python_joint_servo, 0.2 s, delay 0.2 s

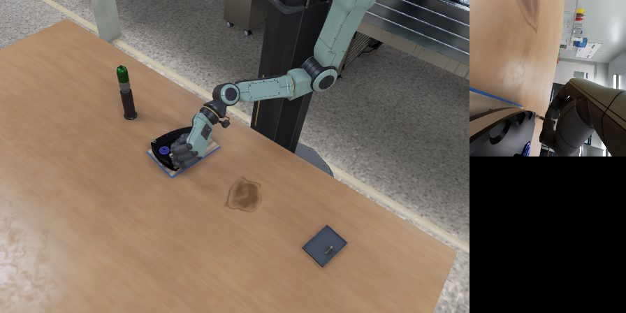R joints 97 2 95 42 -40 -113, 89 -609 71, -28 -80 -53, 93 -36 6, 0, tips 22 46 129, 25 64 131, 9 54 76, -14 52 67. Torso joints 648. Base. Camera 795 -870 998, -52 37 -77, 50 86 7
arm.servo_j([1.690, 0.027, 1.666, 0.736, -0.697, -1.970])
arm.gripper.move(0.000)
arm.move_thumb(0.022, 0.046, 0.129)
arm.move_index(0.025, 0.064, 0.131)
arm.move_middle(0.009, 0.054, 0.076)
arm.move_ring(-0.014, 0.052, 0.067)
torso.move(0.648)
base.move(0.000, 0.000, 0.000)

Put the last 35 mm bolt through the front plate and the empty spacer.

arm.servo_j([1.694, 0.047, 1.666, 0.689, -0.761, -1.913])
arm.move_thumb(0.022, 0.050, 0.128)
arm.move_index(0.026, 0.057, 0.126)
arm.move_ring(-0.014, 0.052, 0.068)
